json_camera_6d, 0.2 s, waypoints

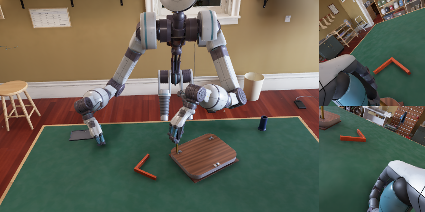R -339 220 1609, 24 77 59, 29 52 -80, 0, tips 24 49 133, 28 65 135, 9 54 92. L 95 163 1400, 0 86 50, 62 -40 68, 22, tips 23 -38 153, 34 -81 154, 9 -81 154. Base. Camera 1795, -3 -85 -53
{"right": {"position": [-0.339, 0.220, 1.609], "rotation": [0.926, -0.364, 0.103, 0.294, 0.521, -0.801], "gripper": 0.000, "thumb": [0.024, 0.049, 0.133], "index": [0.028, 0.065, 0.135], "middle": [0.009, 0.054, 0.092]}, "left": {"position": [0.095, 0.163, 1.400], "rotation": [-0.785, -0.313, 0.534, 0.619, -0.395, 0.678], "gripper": 0.022, "thumb": [0.023, -0.038, 0.153], "index": [0.034, -0.081, 0.154], "middle": [0.009, -0.081, 0.154]}, "base": [0.000, 0.000, 0.000]}

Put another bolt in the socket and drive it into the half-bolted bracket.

{"right": {"position": [-0.339, 0.221, 1.609], "rotation": [0.926, -0.364, 0.103, 0.294, 0.522, -0.801], "gripper": 0.000, "thumb": [0.025, 0.053, 0.131], "index": [0.028, 0.061, 0.134], "middle": [0.009, 0.053, 0.089]}, "left": {"position": [0.096, 0.167, 1.403], "rotation": [-0.785, -0.314, 0.533, 0.619, -0.397, 0.678], "gripper": 0.007, "thumb": [0.024, -0.064, 0.144], "index": [0.032, -0.068, 0.150], "middle": [0.008, -0.070, 0.150]}, "base": [0.000, 0.000, 0.000]}
